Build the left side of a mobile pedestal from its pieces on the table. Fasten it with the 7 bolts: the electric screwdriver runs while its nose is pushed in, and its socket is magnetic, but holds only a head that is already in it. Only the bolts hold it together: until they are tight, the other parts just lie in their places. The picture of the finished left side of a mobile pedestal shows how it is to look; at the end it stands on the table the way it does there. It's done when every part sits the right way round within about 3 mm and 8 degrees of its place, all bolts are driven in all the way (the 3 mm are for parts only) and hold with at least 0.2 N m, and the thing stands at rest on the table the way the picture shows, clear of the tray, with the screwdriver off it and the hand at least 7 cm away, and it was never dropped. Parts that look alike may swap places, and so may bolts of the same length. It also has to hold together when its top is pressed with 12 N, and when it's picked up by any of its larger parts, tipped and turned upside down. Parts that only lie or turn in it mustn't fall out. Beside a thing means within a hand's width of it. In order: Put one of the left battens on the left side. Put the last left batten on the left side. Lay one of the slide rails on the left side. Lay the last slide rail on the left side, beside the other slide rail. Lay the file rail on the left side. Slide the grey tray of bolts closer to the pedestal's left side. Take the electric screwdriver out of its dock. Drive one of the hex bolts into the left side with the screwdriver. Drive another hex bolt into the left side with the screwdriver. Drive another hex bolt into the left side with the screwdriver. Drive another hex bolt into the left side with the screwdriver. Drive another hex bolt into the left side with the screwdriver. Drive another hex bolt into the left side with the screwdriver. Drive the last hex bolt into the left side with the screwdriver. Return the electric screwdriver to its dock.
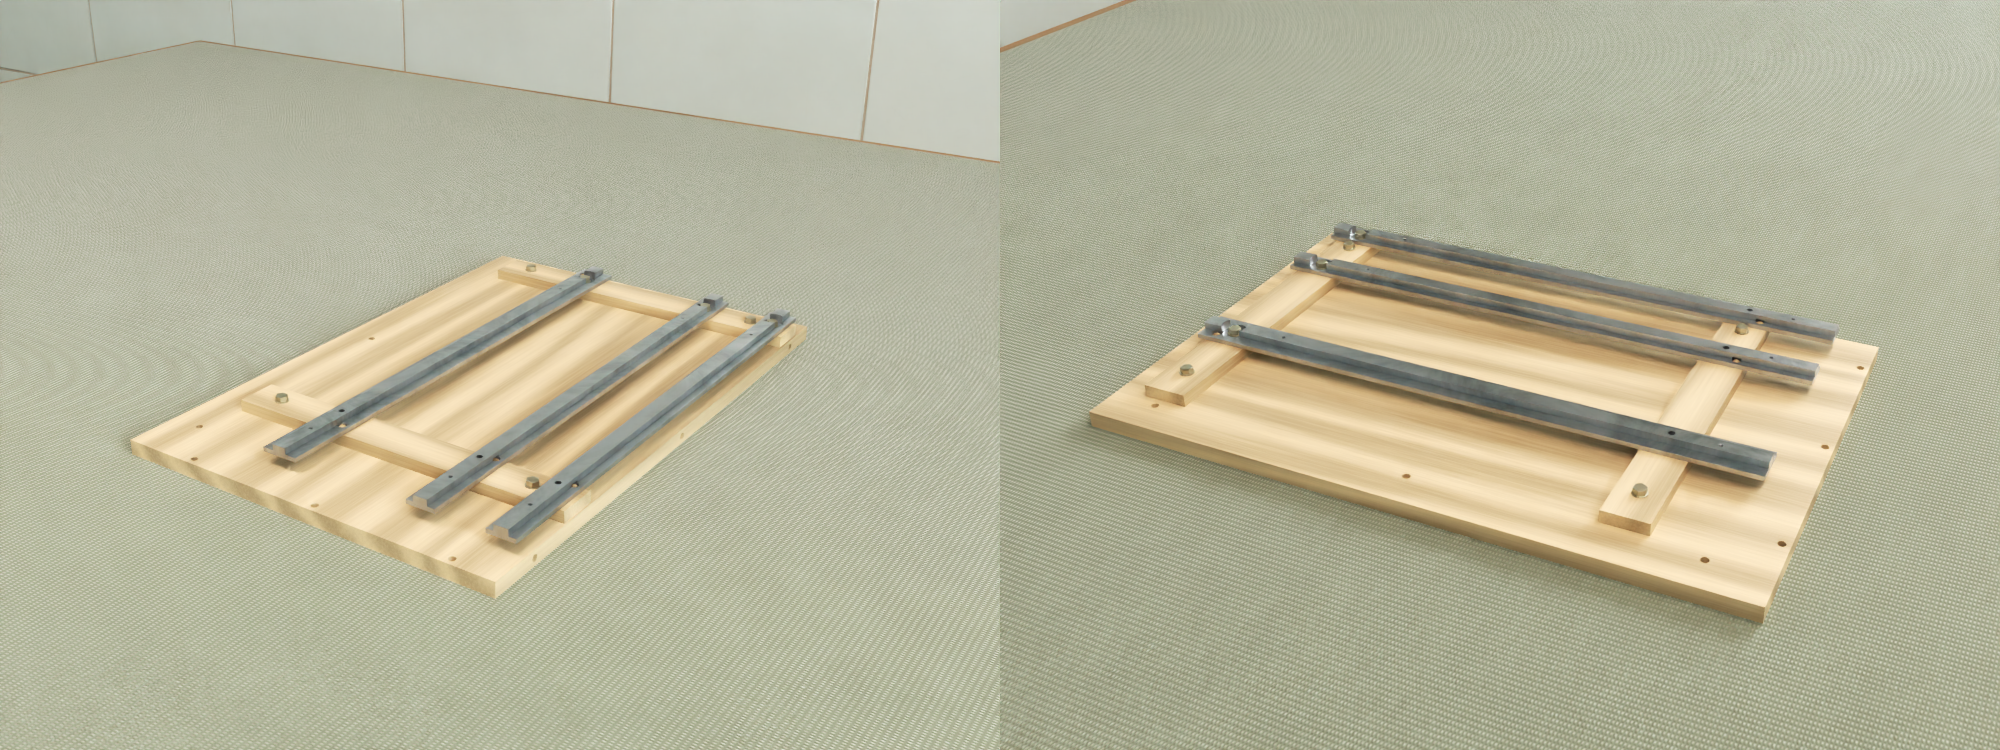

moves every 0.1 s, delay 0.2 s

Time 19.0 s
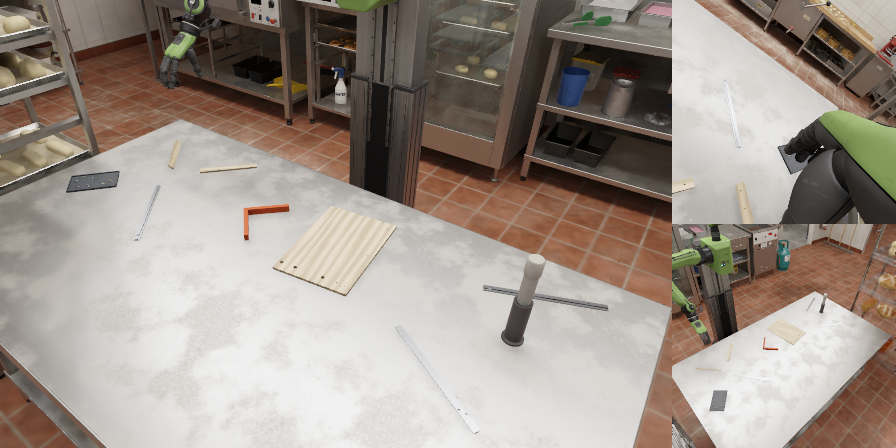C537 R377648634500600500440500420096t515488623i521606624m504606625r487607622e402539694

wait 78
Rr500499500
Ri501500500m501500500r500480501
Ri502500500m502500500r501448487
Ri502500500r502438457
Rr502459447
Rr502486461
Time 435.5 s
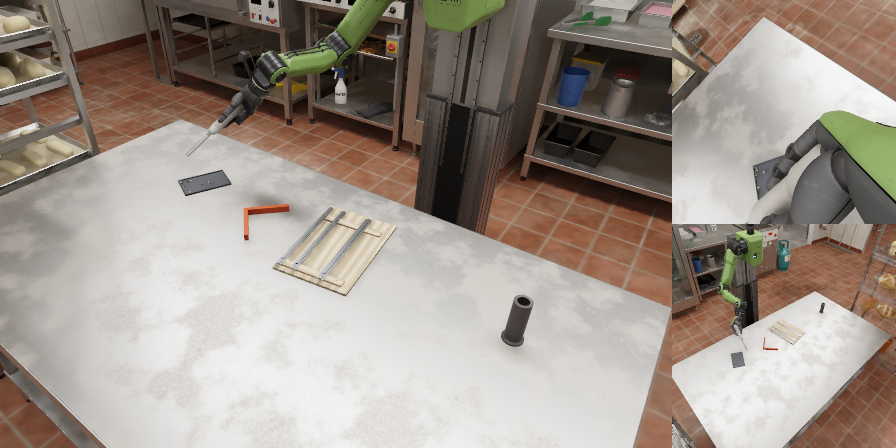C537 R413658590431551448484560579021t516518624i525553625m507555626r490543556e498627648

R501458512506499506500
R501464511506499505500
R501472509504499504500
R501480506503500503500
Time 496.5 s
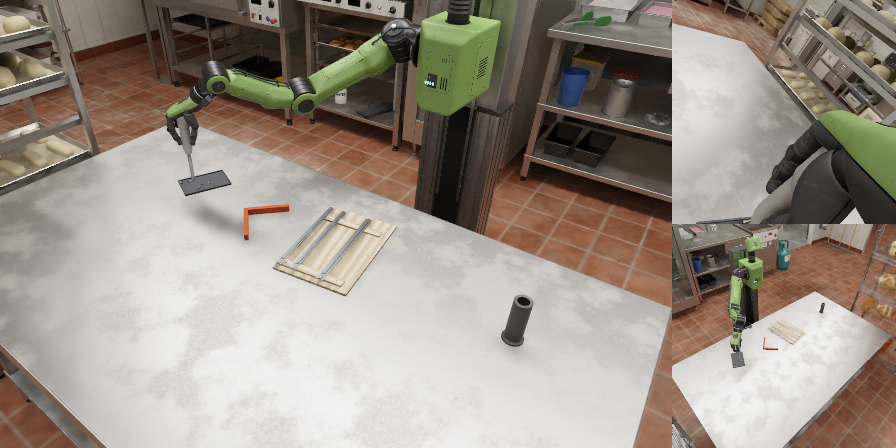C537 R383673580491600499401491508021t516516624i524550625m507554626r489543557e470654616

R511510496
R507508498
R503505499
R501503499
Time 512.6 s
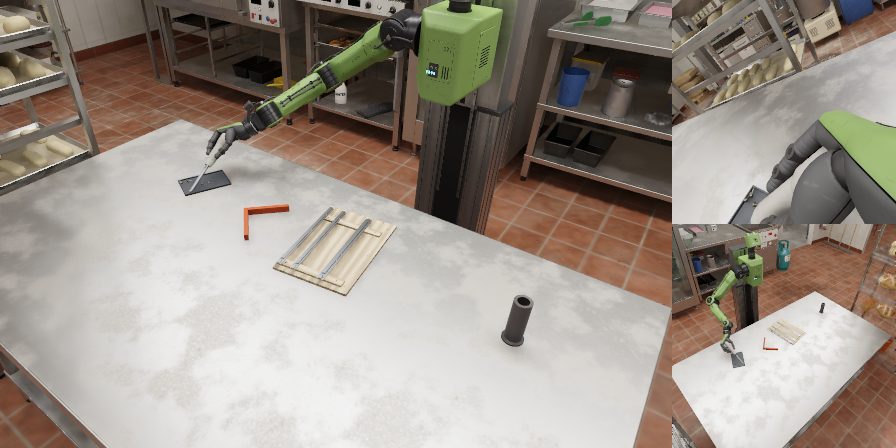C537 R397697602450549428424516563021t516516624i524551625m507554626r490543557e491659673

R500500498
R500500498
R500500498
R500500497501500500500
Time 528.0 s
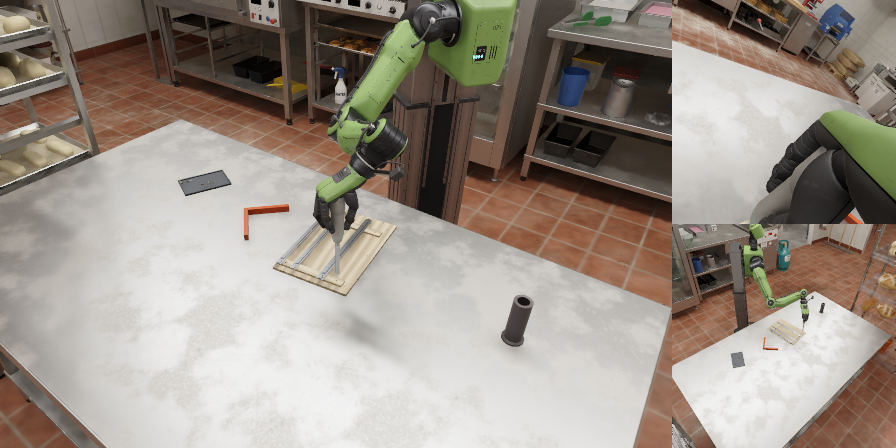C537 R494670467492600498404492473021t517516624i524551625m508554625r490543557e505648544

hold
hold
hold
Rt499521496
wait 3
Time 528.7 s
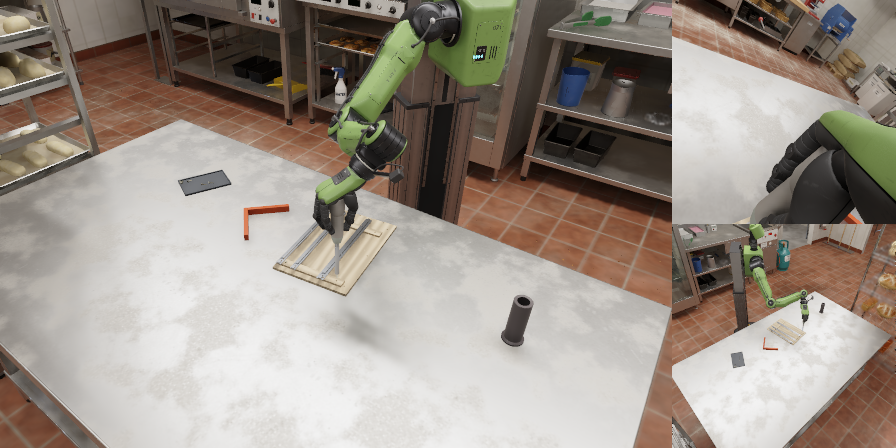C537 R494670467492600498404492472021t517516624i524551625m508554625r490543557e505648544

R500500500
R499503501500501500500
R499505501
R500504501
R501502500
R501501500
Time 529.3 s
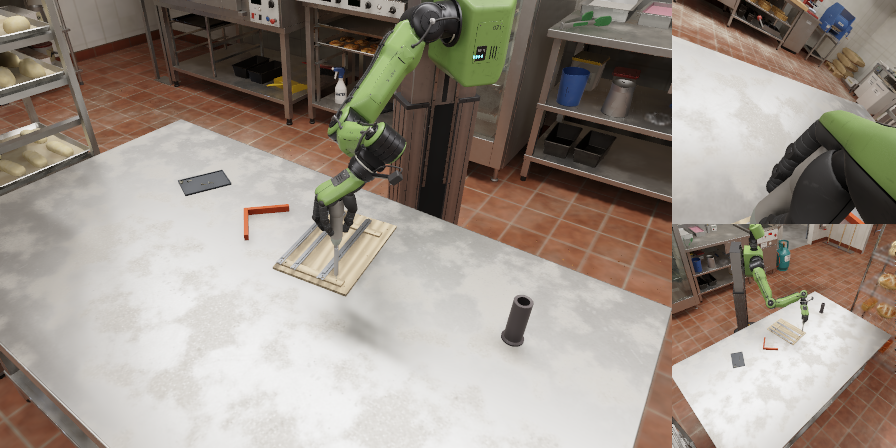C537 R493672468492600498404492473021t517516624i524551625m508554625r490543557e505648544

R500501500
R500502501
R501502500
R501501500
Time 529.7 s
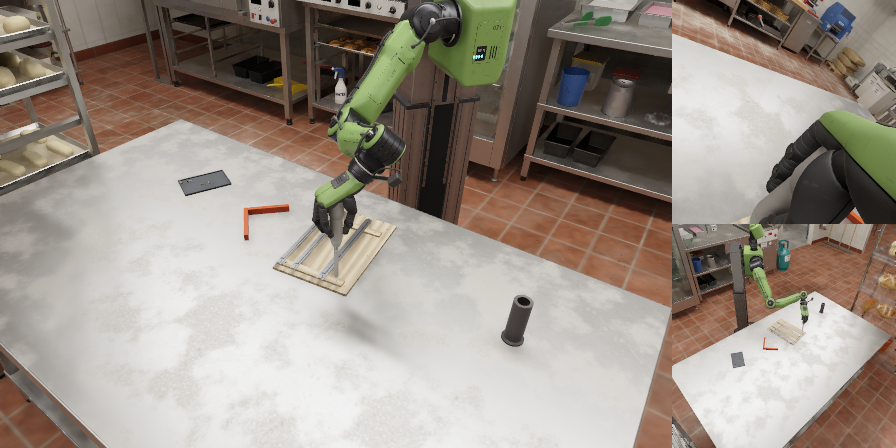C537 R493673468493600498404492473021t517516624i524551625m508554625r490543557e505649545

hold
hold
hold
hold
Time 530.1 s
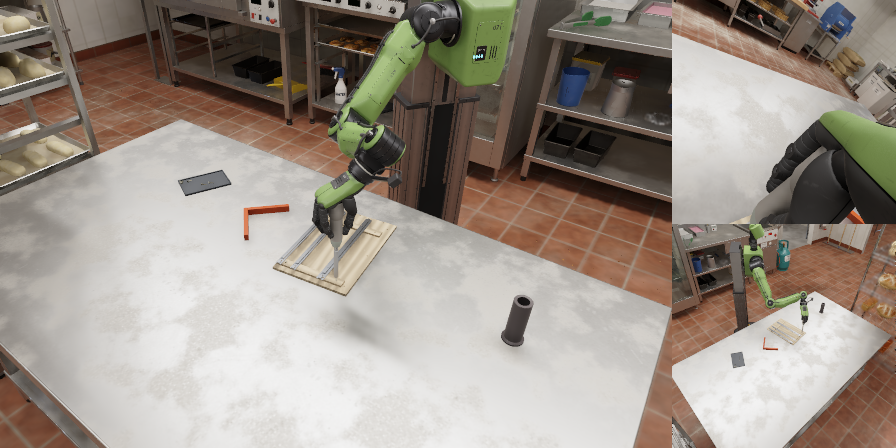C537 R493673468493600498404492473021t517517624i524551625m508554625r490543557e505649545

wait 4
R501501500
R503501501
R504501501500499500500
R503499501
R503497501500499500500
R504497500
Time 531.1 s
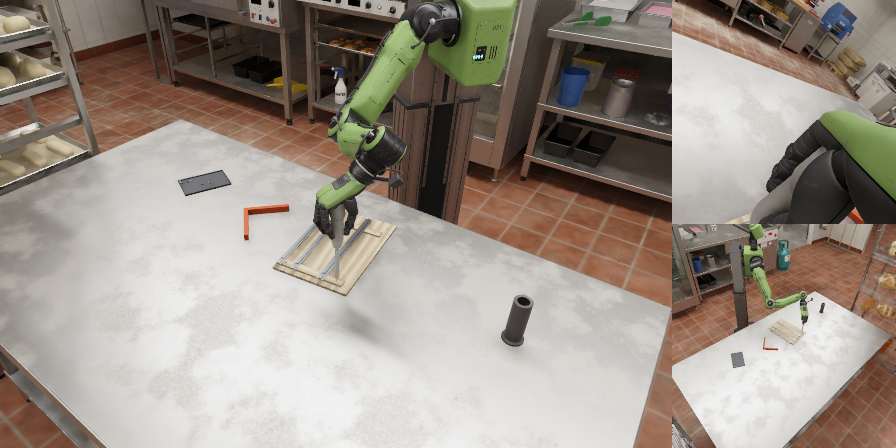C537 R494674468492600498404492472021t517517624i524551625m508554626r490543557e505649545

hold
R502498499501500499500
R501499499i498495498
R500499498
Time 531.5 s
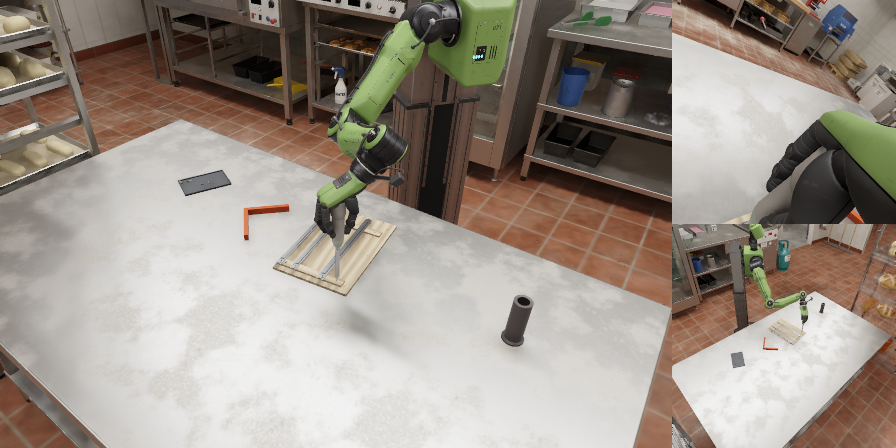C537 R494673468492600498404492472021t517517624i525552625m508554626r490543557e505649545

R499500498500501499500
R498500498
R499500499
hold
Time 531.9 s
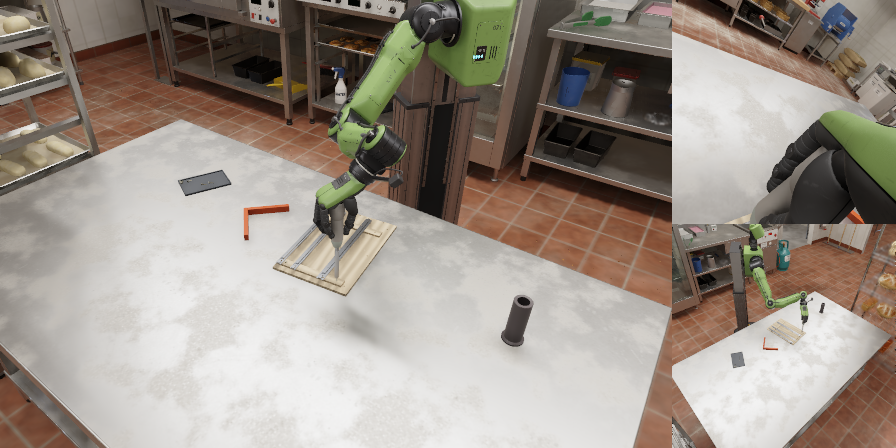C537 R493673468493600499404493473021t517517624i524552625m508554626r490543557e505649545

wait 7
R501500500t499519496m497489494
R500501500t498517497i499496499m497490495
R500502501t498516497
R500502501500499500500m499491496
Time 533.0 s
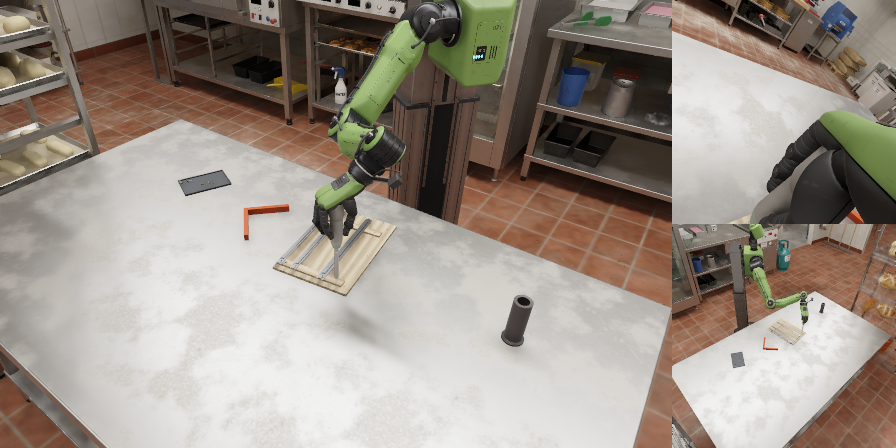C537 R493674468493600499404493473021t517517624i524552625m507554626r490543557e505649545

R501502501t498515498m499492496
R501502501i499497499
R500502501t498515498
R500503501t498514498
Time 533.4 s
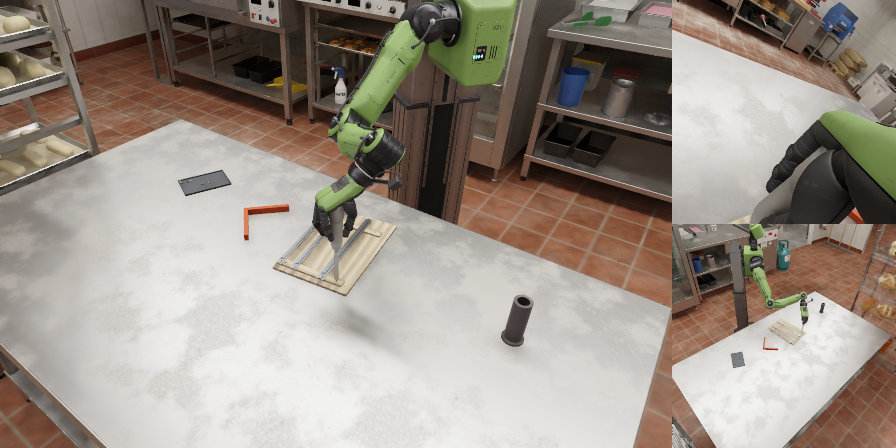C537 R494675468493600498404493472021t516517624i524551625m506554626r490543557e505649545

Rm500493497
R500503500
hold
hold
hold
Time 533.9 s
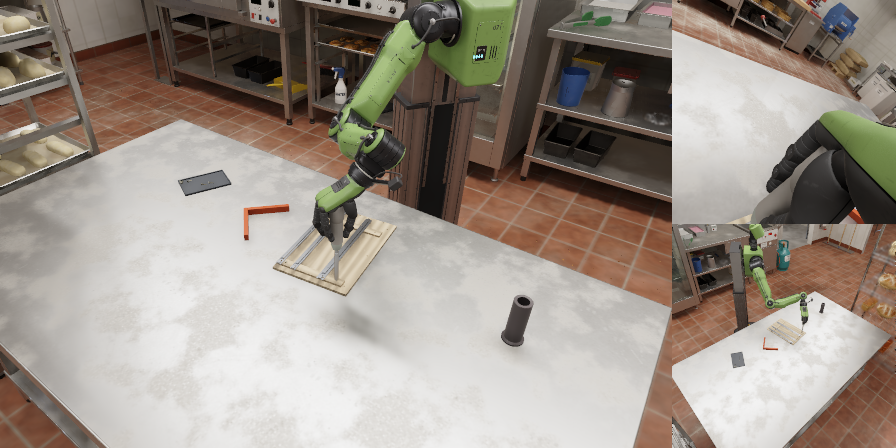C537 R494675468493600498404493472022t516516624i524552625m506555626r490543557e505650545

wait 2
Rt498513498
R500503501t499506499i499499499m500497498r500500499
Rt500499500i500501500m500501500r500500499
Rt500498500i500502500m500502500r500500499
Rt500497500i500503500m500503500r501500500
R500503500t500497500i500504500m500504500r501500500
Rt499497500i500511500m500510500r500499502
Rt498499500i500514500m500512500r500499502
Rt498502500i500512500r500497506
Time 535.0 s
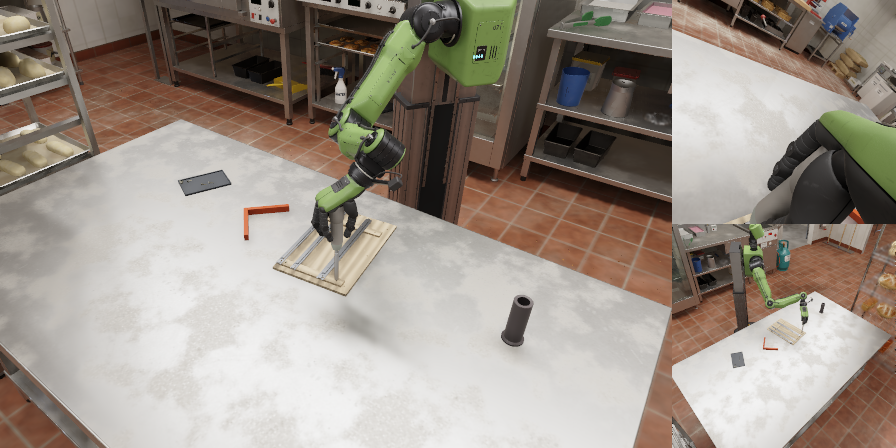C537 R494675468493600498404493472030t517512624i524556625m506559626r490543557e505650545

Rt498503500r500499506
Rt499504500r500499506
Rt499504500r500500507
Rt499504500r501500507
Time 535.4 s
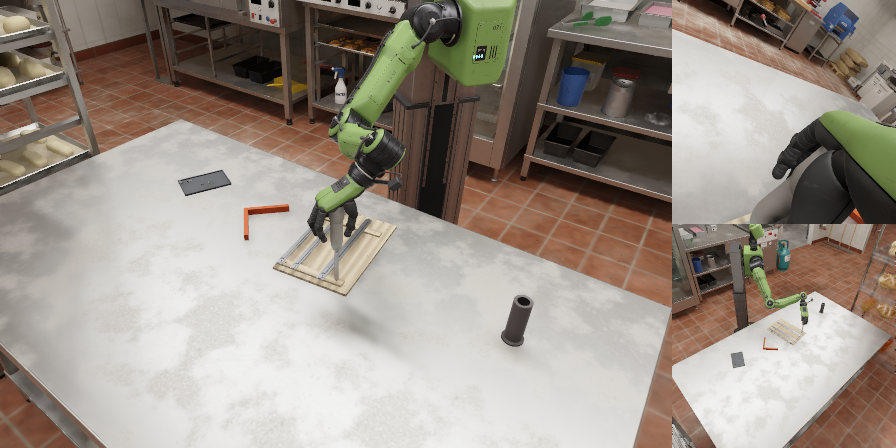C537 R494675468493600499404493472042t515512624i524569625m506569626r490541563e505650545

Rr501500506
hold
Rr500500503
hold
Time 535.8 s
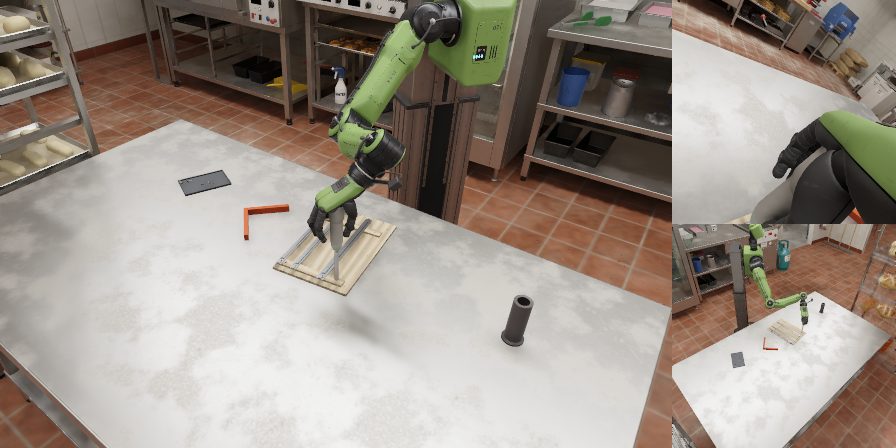C537 R494675468493600499404493472040t514515624i524570625m506570626r490540570e505650545

hold
Rt500502500r500501500
hold
Rr500501499
Rr500500499
hold
Rr500499499
Rr500499498
Rt501502500
Rr500499497
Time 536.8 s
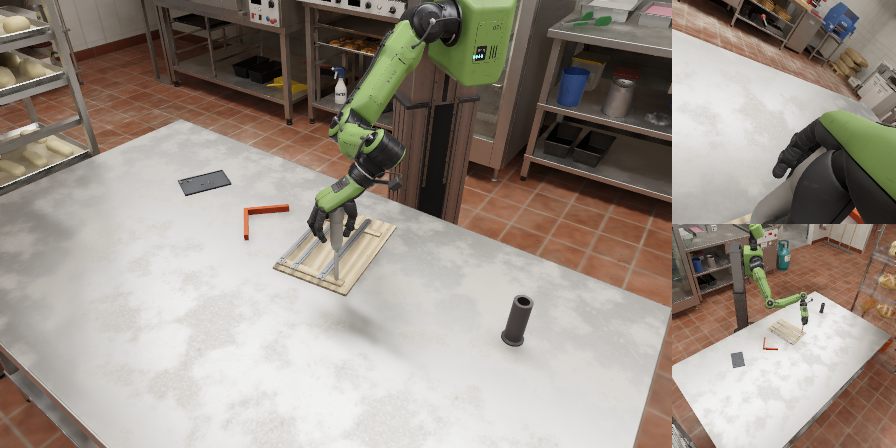C537 R494675468493600498404493472040t515515624i524570625m506570626r490540569e505650545

Rr500500497
Rr500500497
hold
hold
hold
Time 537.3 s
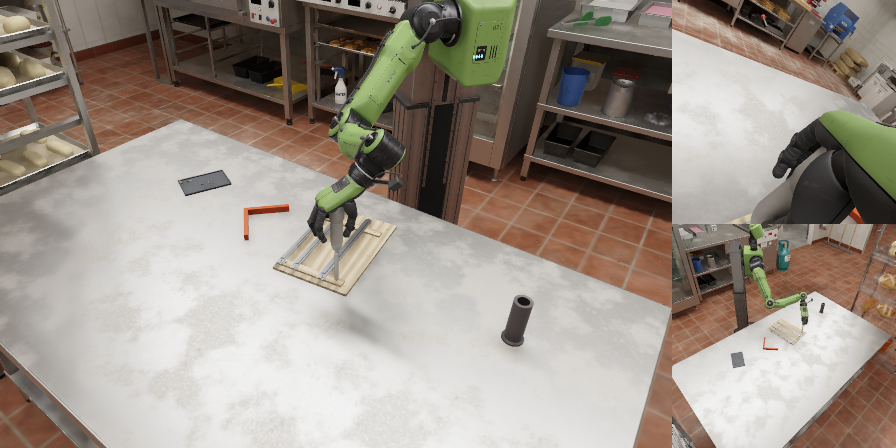C537 R494675468493600498404493472040t515515624i524570625m506570626r490540566e505650545

hold
Rr501501499
hold
Rt500502501
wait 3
Rt499502500
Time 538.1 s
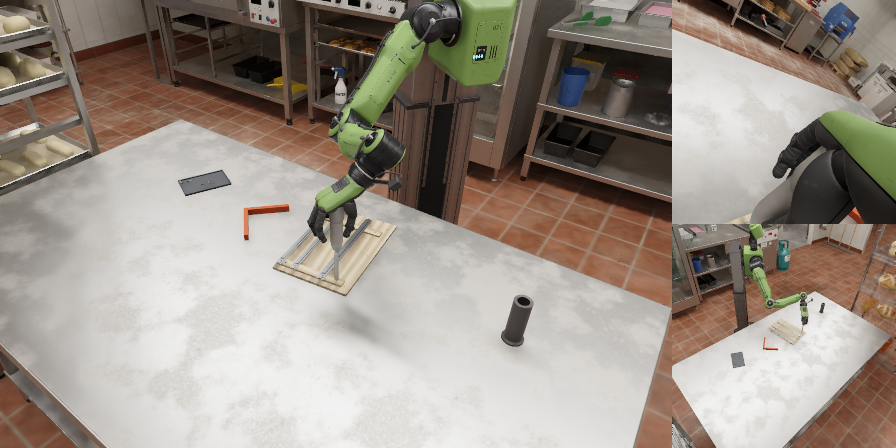C537 R494675468493600498404493472040t515515625i524570625m506570626r490540566e505650545

Rr499500500
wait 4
Rt499501499r501500500
hold
hold
hold
Rr500500501
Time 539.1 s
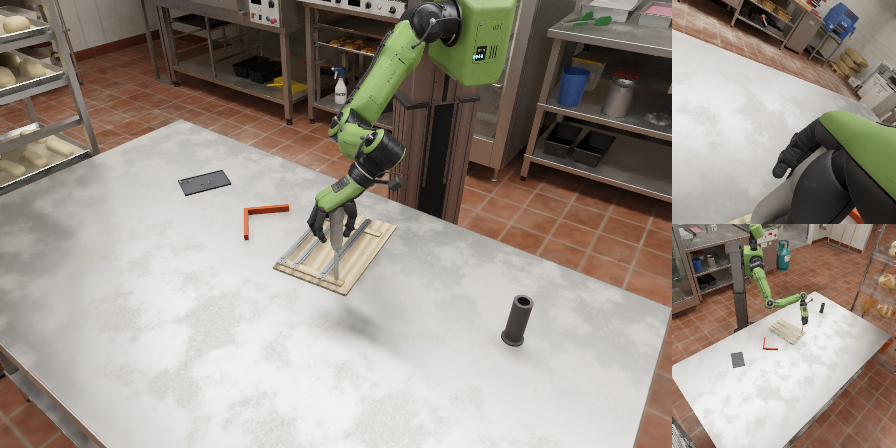C537 R494675468493600498404493472040t515514624i524570625m506570626r490540566e505650545

hold
hold
hold
Rt500501501
hold
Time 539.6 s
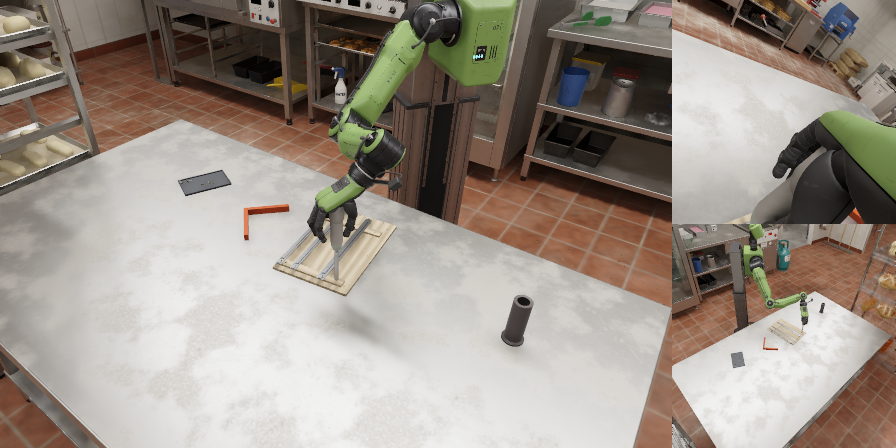C537 R494675468493600498404493472040t515514624i524570625m506570626r490540566e505650545

hold
Rt500502500
Rr500501500
R501503501501503499500
R501503501502506497500r500500499
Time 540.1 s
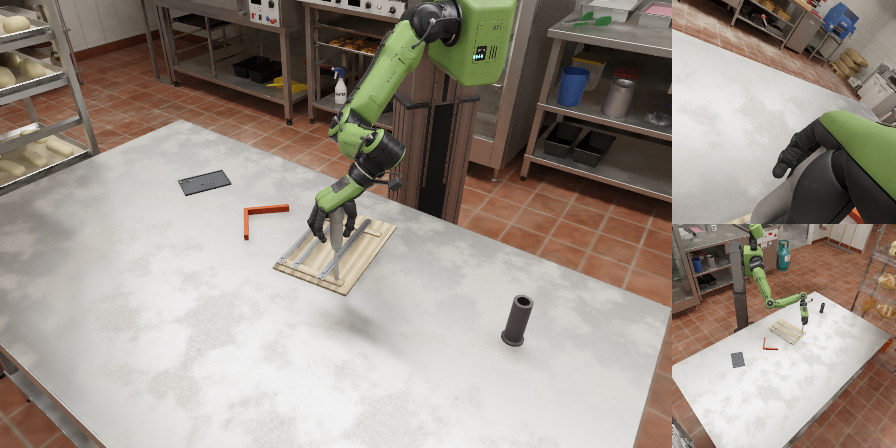C537 R494675468493600498404493472040t515514625i524570625m506570626r490540566e505650545

R502503501502507497500
R502503501502507497500
R501503502t500501500
R501503501501502499500
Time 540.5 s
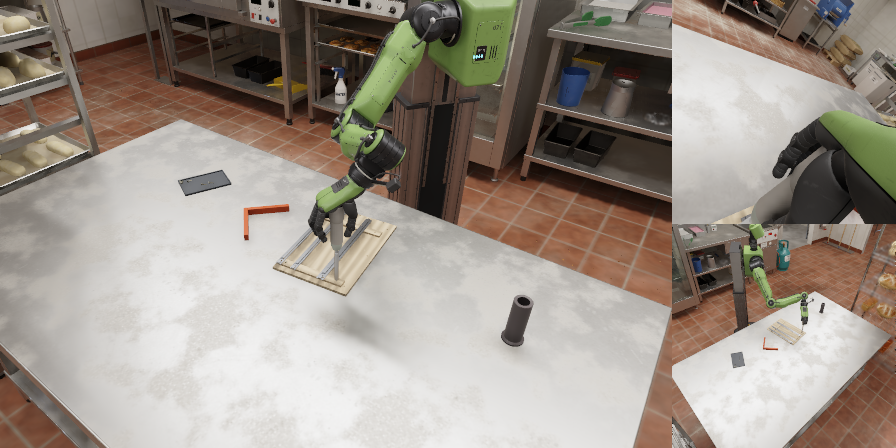C537 R494675468497600501402497480040t515514625i524570625m506570626r490540566e507649543

hold
hold
hold
hold
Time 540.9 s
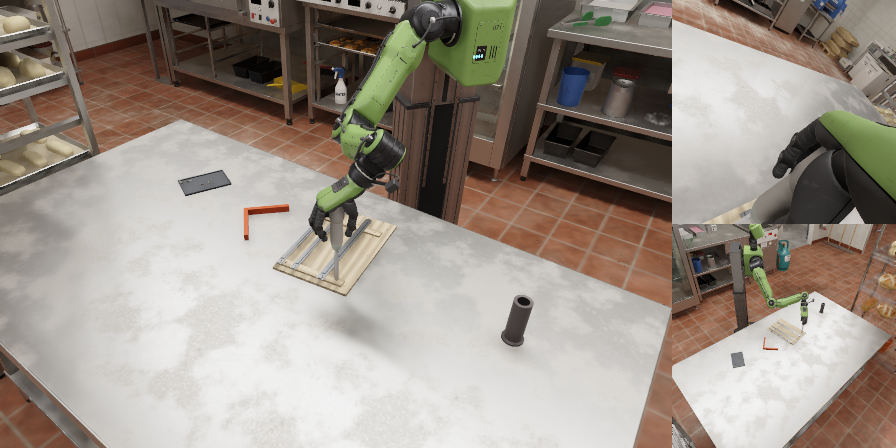C537 R494675469497600502402498482040t515514625i524570625m506570626r490540566e507649543

hold
Rt499503500i500499500m500497499
Rt500503500i500495500m500494499
hold
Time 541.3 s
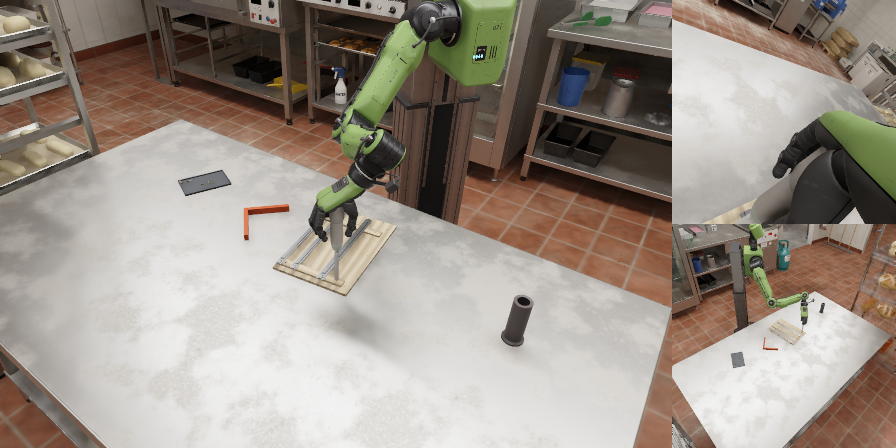C537 R494675469497600502402498482040t515514625i524569625m506569626r490540566e507649543

Ri499495500m501495500
Ri499495500m501496500
Ri500495500m500496500
Ri500495500m500495500
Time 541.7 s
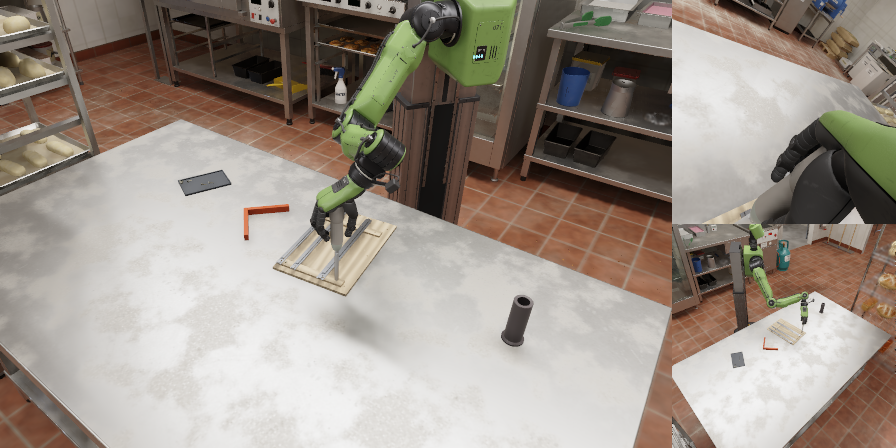C537 R494675469497600502402498482032t515515625i523563625m507562625r490540566e507649543

Ri500495500m500495500
Ri500495500m500499500
Rt500506499i500499499m500499499
Rt500514498i499496498m499495498r500500499
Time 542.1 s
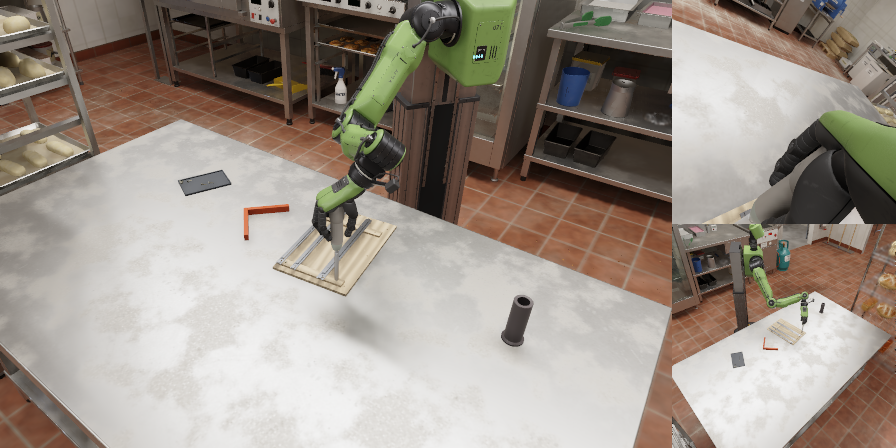C537 R494675469497600502402497482028t515515625i524558626m507559626r490540566e507649543

R501503499t501520496i498493497m499491496r500500497
Rt501520496i498490496m499490495
Rr500500497
Rr500500497
hold
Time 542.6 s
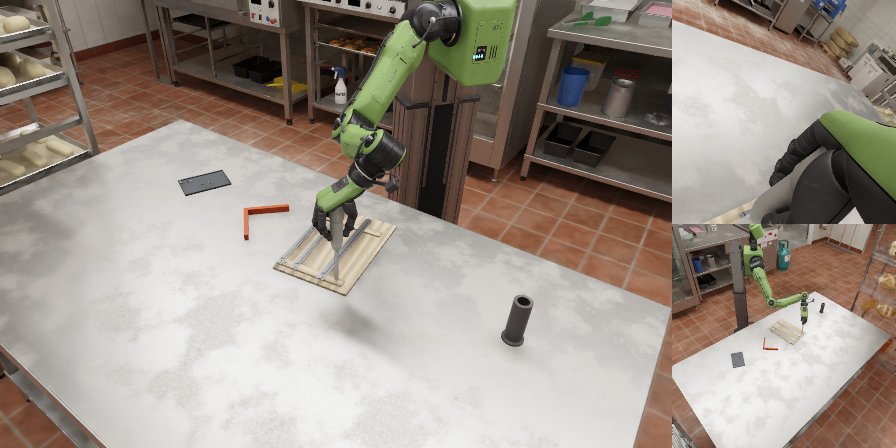C537 R494675469497600502402497482022t516520624i524557625m506557625r490540563e507649543

Rt500519496r500500497
hold
Rr500500497
hold
R501502500r500501497
R501500500
R500499499500501500500r500501497
R500498499
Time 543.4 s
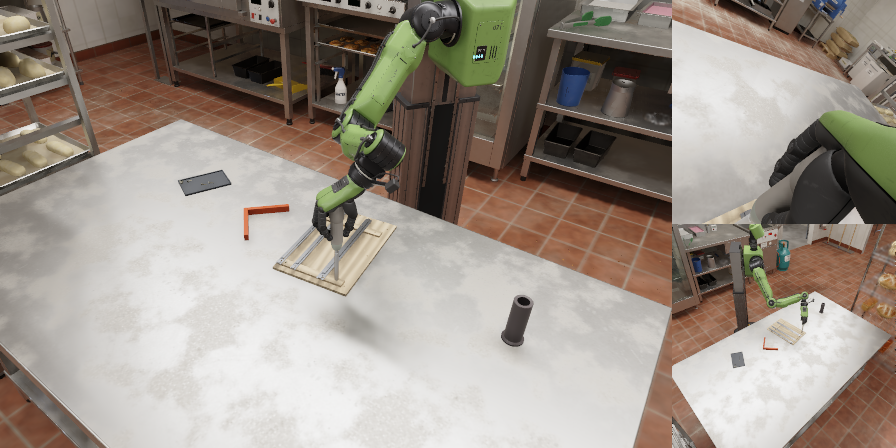C537 R494675469497600502402497482022t516520624i524557625m506558625r490541559e507649543

R501498499m500491496r500501497
hold
R501498500
Rr500501498
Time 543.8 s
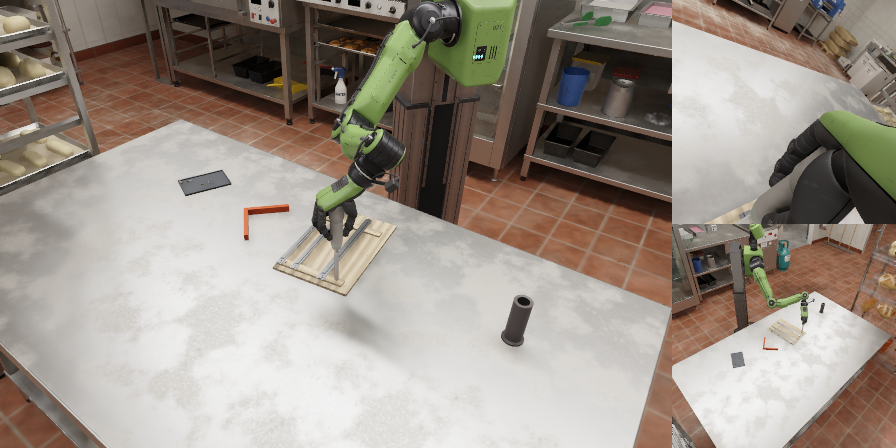C537 R494675469497600502402498482022t515520624i524557625m506558625r489542557e507649542

hold
R501498499t500519496
hold
hold
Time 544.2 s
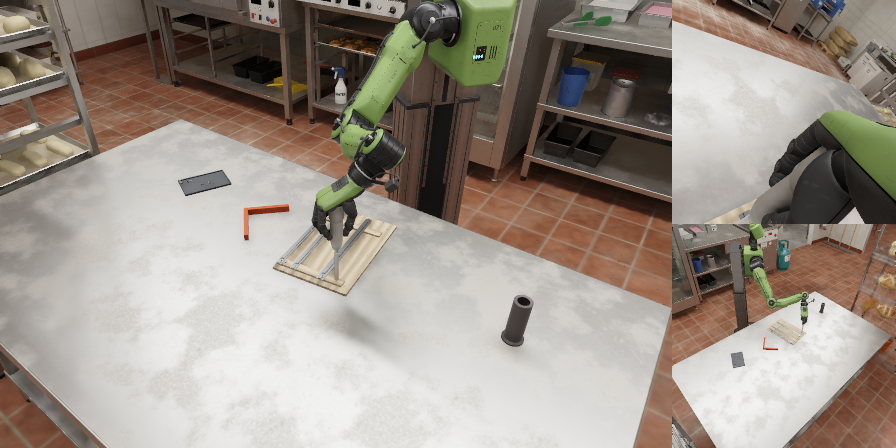C537 R494675469497600502402497482022t515520624i524557625m506558625r489543556e507649542

hold
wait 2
R501499500
R501500500
R501501499
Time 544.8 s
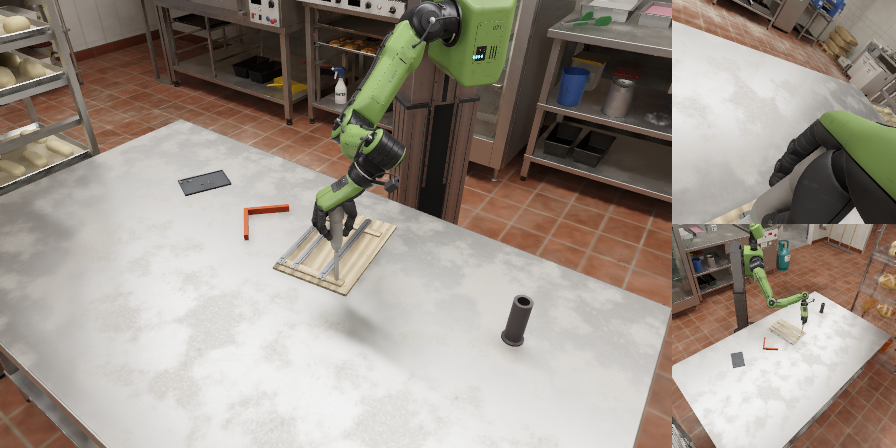C537 R494675469497600502402498482022t515520624i524557625m506558625r489543556e507649542

hold
R501502499
R501503500
hold
hold
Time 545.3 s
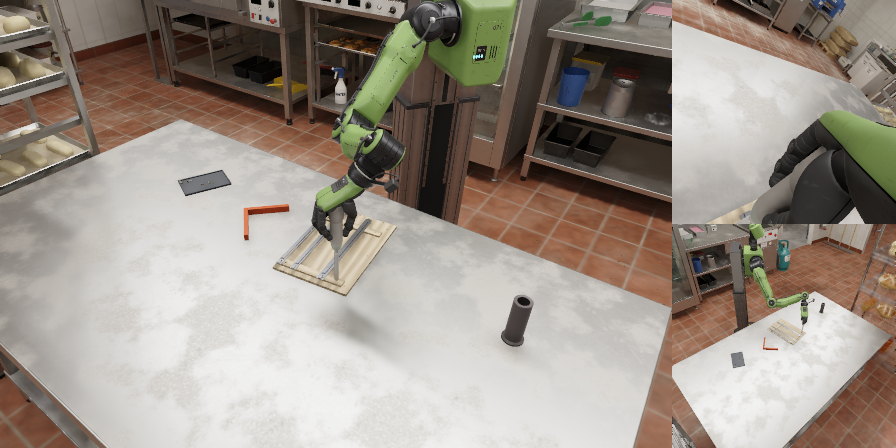C537 R494675469497600502402498482022t515520624i524557625m506558625r489543556e507649542

hold
hold
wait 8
R501503500t500515497i499494498m500493497
R501504500t500513498i499495499m500494498
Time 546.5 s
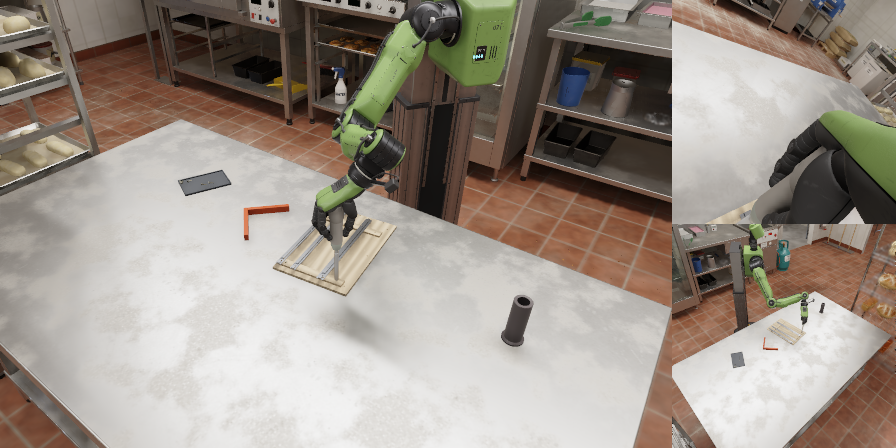C537 R494675469497600502402498482022t515520624i524557625m506558625r489543556e507649542

R501504500500499500500t500511499m500495498
R501505499t500509499i499496499m499496498
R501506499
R501507499t500508499
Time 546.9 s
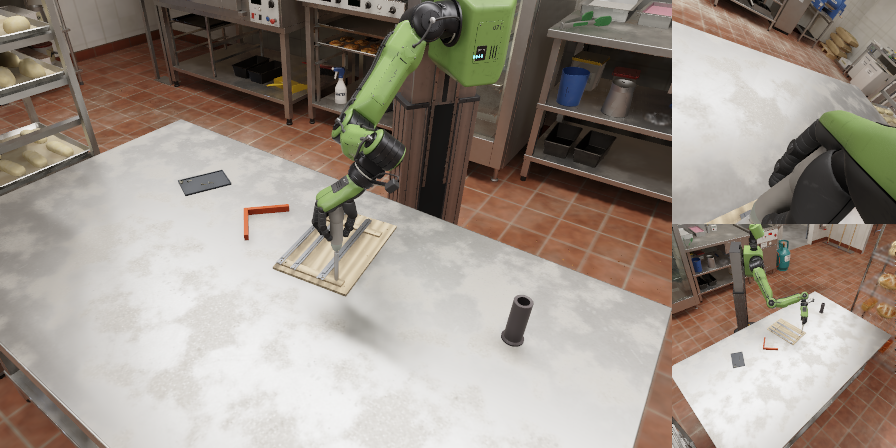C537 R494675469497600501402497481023t515520624i524557625m506558625r489543556e507649543

R501508500i499497499
R501508500t500507499
R501508500501499499500
R501508499
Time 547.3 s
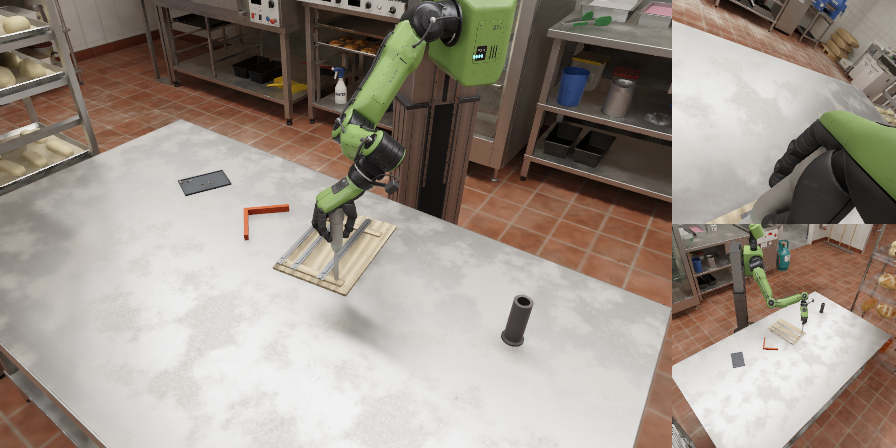C537 R494676469497600501402497481023t515519624i524557625m506558625r489543556e507649543

R501508499r501500500
hold
R501509500r500500501
hold
